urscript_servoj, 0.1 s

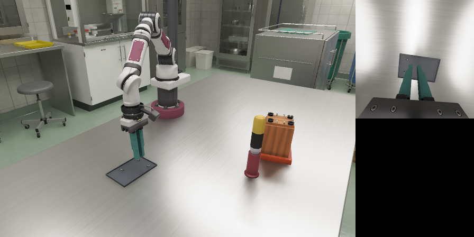R joints 64 51 76 -12 61 97, 228 -443 68, 7 1 -100, -1 -100 -1, 12. Camera 745 -935 530, -53 73 -43, 81 59 0
servoj([1.1248, 0.8898, 1.3291, -0.2024, 1.0604, 1.6922])
rq_move(217)

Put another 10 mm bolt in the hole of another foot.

servoj([1.1528, 0.9992, 1.1630, -0.3558, 1.1683, 1.7530])
